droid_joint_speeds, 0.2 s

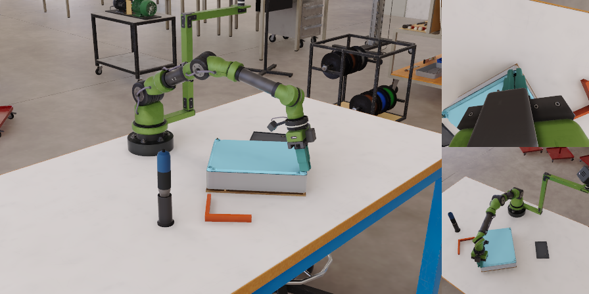R joints -2 58 15 48 -33 72 -27, 629 99 98, 25 6 -97, 35 -94 3, 6. Camera 1523 -1155 803, -65 65 -39, 71 71 0

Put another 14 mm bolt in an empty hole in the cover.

[0.00, 0.00, 0.00, 0.00, 0.00, 0.00, 0.00, 0.86]
